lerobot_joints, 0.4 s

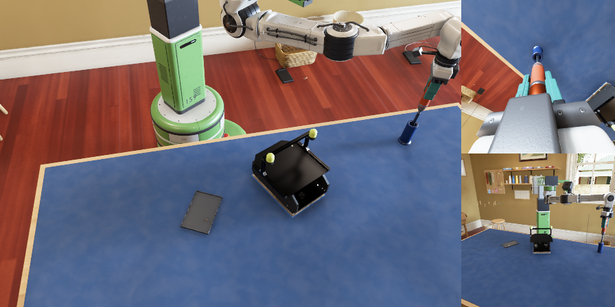R joints -5 97 -89 59 95 -94 36, 928 321 1002, 0 0 -100, 47 -88 0, 30. Torso joints 352. Base. Camera 1205 -844 1819, -49 44 -75, 67 74 0
{"j1.pos": -4.9, "j2.pos": 96.7, "j3.pos": -88.5, "j4.pos": 59.4, "j5.pos": 94.9, "j6.pos": -94.3, "j7.pos": 36.3, "grip.pos": 32, "t1.pos": 352.2, "forward.pos": 0.0, "left.pos": 0.0, "turn_left.pos": 0.0}

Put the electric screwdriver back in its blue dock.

{"j1.pos": -3.9, "j2.pos": 92.0, "j3.pos": -90.0, "j4.pos": 61.7, "j5.pos": 91.7, "j6.pos": -90.7, "j7.pos": 37.4, "grip.pos": 0, "t1.pos": 358.6, "forward.pos": -0.1, "left.pos": 0.0, "turn_left.pos": 0.0}
